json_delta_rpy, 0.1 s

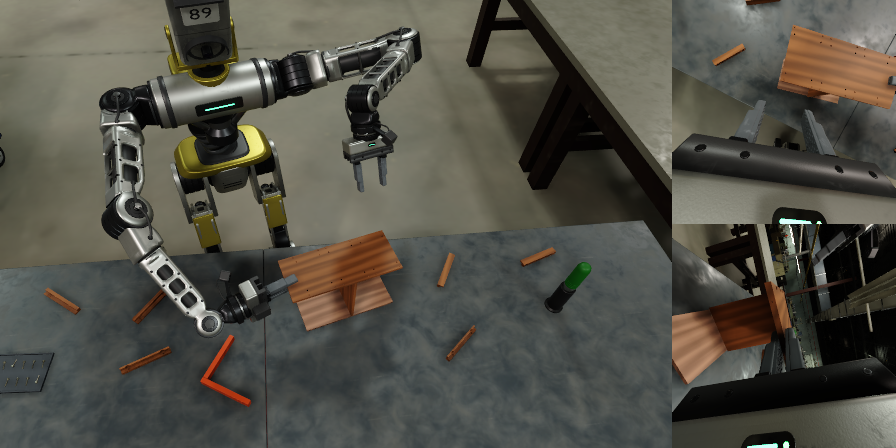R 530 36 944, -16 99 0, 0 0 100, 6. L 406 291 1064, 42 0 -91, 0 -100 0, 50. Base. Camera 1083 -109 1880, -57 26 -78, 38 92 3

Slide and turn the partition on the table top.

{"right": {"grip": 0.27}}
